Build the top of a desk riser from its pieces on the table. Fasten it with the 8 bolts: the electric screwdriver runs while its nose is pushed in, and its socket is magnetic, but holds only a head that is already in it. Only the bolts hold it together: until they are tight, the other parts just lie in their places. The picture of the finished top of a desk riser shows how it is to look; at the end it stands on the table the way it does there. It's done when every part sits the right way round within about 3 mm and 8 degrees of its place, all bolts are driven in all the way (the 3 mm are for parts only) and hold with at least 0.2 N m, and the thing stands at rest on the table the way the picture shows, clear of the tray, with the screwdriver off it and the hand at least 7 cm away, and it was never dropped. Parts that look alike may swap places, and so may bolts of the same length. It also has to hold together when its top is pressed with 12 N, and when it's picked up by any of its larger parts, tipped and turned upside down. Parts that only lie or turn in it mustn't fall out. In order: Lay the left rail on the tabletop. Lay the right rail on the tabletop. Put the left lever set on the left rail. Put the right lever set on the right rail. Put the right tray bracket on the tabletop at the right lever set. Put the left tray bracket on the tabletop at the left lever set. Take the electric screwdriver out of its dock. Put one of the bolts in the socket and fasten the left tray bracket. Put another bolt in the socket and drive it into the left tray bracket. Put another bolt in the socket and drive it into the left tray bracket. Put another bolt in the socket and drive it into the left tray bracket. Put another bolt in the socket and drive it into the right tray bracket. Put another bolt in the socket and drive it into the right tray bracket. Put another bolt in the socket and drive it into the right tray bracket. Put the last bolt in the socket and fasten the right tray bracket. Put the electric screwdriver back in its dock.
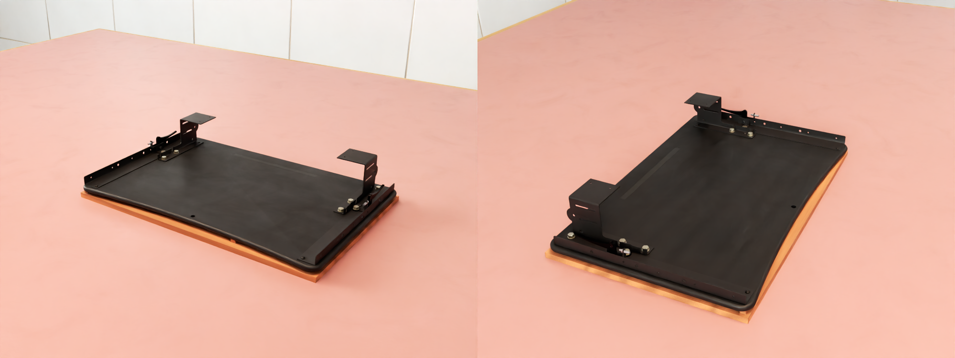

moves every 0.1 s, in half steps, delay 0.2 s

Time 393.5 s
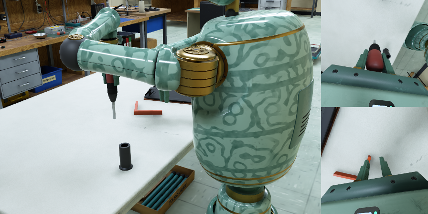C522 R506641615506600499556496417030e575565625 L461593544500600499585499447037e452547471

R465504462500476506500 L491496527501508502500
R482502478501486504500 L496496516
R495500491501496504500 L500496506
hold
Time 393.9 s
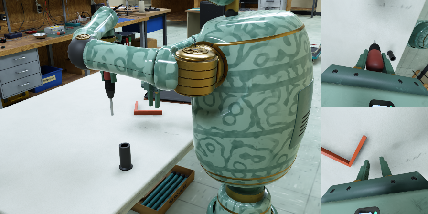C522 R496643605501600500574499432030e565568621 L458593551500600499580499441037e455548479

R502498499
hold
hold
hold
B500498500
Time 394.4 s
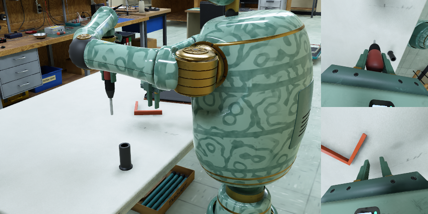C522 R496643604500600500574500433030e565569621 L458593552500600499580500441037e456548480

B501492500
B502486500
B503479500
B504473501
B504467501
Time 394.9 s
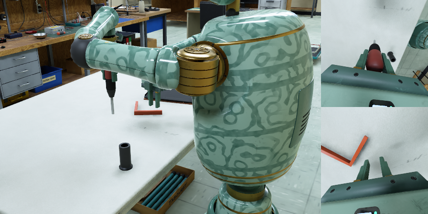C522 R497643607500600500574500433030e566569624 L459592554500600499581500441037e457548483

B505461501
B506455501
B507451501
B507447501
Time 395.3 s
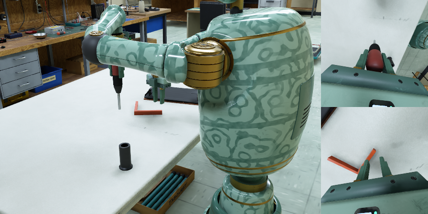C522 R501643617500600500574500433030e572569637 L464593565500600499581500441037e463548495

B507443501
B508438501
B509435501
B509435501
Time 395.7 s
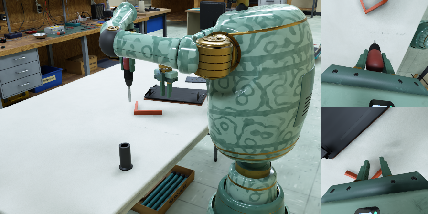C522 R511643640500600500574500433030e580569658 L474593587500600499581500441037e472548516

B509433502
B509432502
B509431501
B509431501
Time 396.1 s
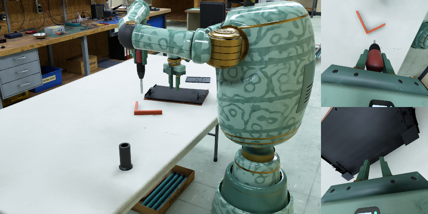C522 R522643666500600500575500433030e591569683 L485593613500600499581500441037e484548541

B509433501
B509436501
B508440501
B508441501
